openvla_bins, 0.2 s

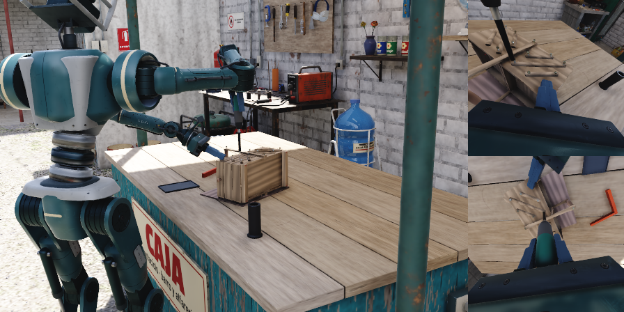R 18 -181 1846, 18 96 20, -56 -7 82, 32. L -46 0 1800, 88 47 -8, -22 25 -94, 0. Base. Camera 599, -3 -97 -24

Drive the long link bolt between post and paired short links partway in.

128 128 126 128 128 128 0 128 128 128 128 128 128 0 128 128 128
